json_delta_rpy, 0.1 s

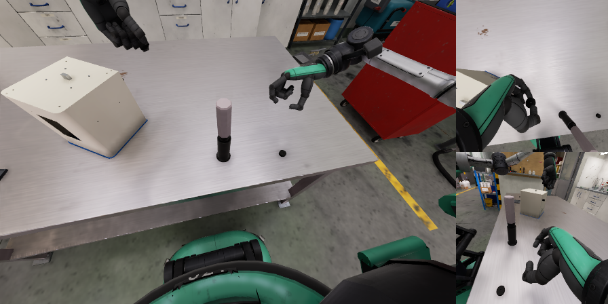R 471 -261 139, -40 40 -82, 45 87 20, 21, tips 17 22 106, 17 72 108, 6 44 74, -10 41 66, -22 39 59. L 600 75 254, -52 -50 -69, -71 -20 67, 9, tips 18 -30 107, 18 -62 108, 7 -45 65, -10 -42 58, -21 -41 53. Base. Camera 169 -18 440, 51 -15 -85, -21 -98 5

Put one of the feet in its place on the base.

{"right": {"position": {"x": -9.6, "y": -3.4, "z": -10.4}, "rotation": {"roll": -1.6, "pitch": -3.3, "yaw": 4.6}}, "left": {"position": {"x": 2.2, "y": 13.0, "z": -2.5}, "rotation": {"roll": 2.4, "pitch": -4.7, "yaw": -3.5}, "grip": 0.05}}
